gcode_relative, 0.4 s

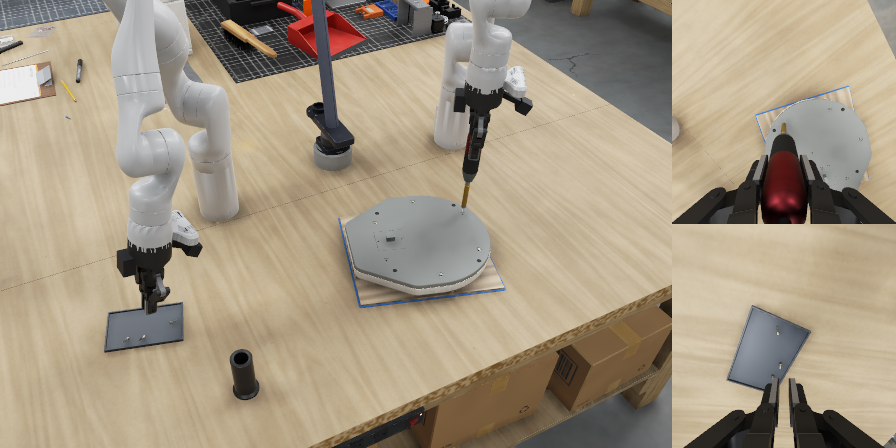R 365 -553 860, 6 -22 -97, 99 16 3, 10. L 365 151 994, 1 0 -100, 83 -56 1, 34. Camera 1199 -571 1741, -67 32 -67, 44 90 0

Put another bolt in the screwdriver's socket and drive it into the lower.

T1 G91 G1 X-6.8 Y-39.7 Z-15.2 A-6.9 B-0.1 C0.9 S10.0
T2 G91 G1 X-0.1 Y0.5 Z-2.0 A0.0 B0.0 C0.0 S19.6
